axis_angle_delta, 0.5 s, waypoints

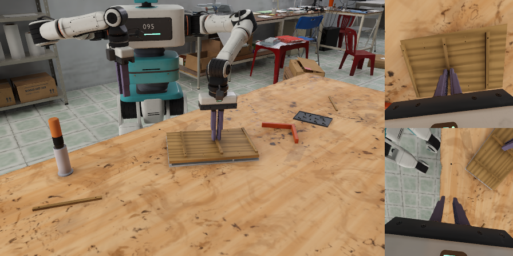R 451 -110 198, 0 0 -100, 91 42 0, 26. L 562 211 42, -1 0 -100, -4 -100 0, 8. Base. Camera 1519 -37 580, -88 15 -45, 17 99 0

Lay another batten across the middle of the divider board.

left position: 0.0 0.0 -0.5; gripper: 0.0
base: 0.0 0.0 0.0
